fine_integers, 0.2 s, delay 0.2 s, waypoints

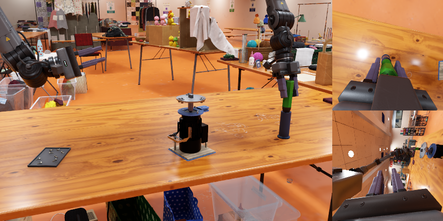R 190 -202 1115, 29 93 24, 29 15 -94, 24. L 431 456 939, 33 -8 -94, -24 -97 0, 41. Base. Camera 1160 -602 1236, -79 53 -29, 56 83 -1
19050,-20222,111529,-13408,488,-4542,2418,43140,45593,93862,30298,-3754,5357,4095,0,0,0

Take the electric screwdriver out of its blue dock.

19031,-20216,111500,-13472,514,-4496,2418,43086,45507,94265,30376,-3771,5436,0,12,40,-9
